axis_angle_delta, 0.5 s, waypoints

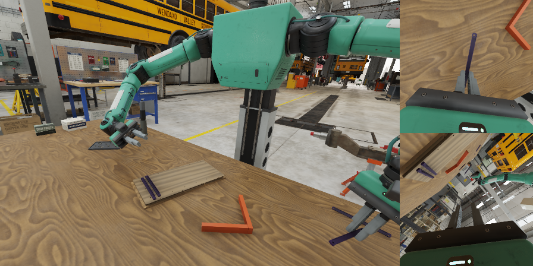R 551 -153 912, -2 100 0, -86 -1 51, 24. L 438 467 848, 5 -25 -97, -46 -87 20, 8. Base. Camera 882 384 1155, -74 -59 -33, -64 77 4

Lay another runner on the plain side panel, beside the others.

right position: 0.0 8.5 2.3; rotation: 0.13 -0.99 0.04 51.5; gripper: 3.0
left position: 2.0 -10.9 4.2; rotation: -0.95 0.00 0.30 25.2; gripper: 0.4
base: 0.0 0.0 0.0
